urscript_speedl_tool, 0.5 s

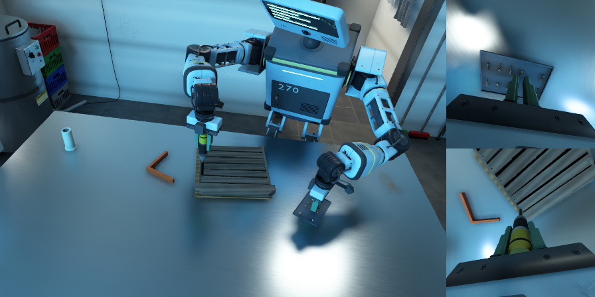R -18 733 924, 0 100 0, 93 0 -36, 32. L 409 909 818, 0 100 0, -59 0 -81, 11. Base. Camera 937, 5 63 78, 100 -7 0

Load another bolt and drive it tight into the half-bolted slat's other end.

speedl(in_tool([0.002, 0.001, 0.023, 0.00, 0.00, 0.00]), a=5) # right
rq_move(221) # right
speedl(in_tool([0.003, 0.000, 0.022, 0.00, 0.00, 0.00]), a=5) # left
rq_move(230) # left
set_base([0.000, 0.000, 0.000])
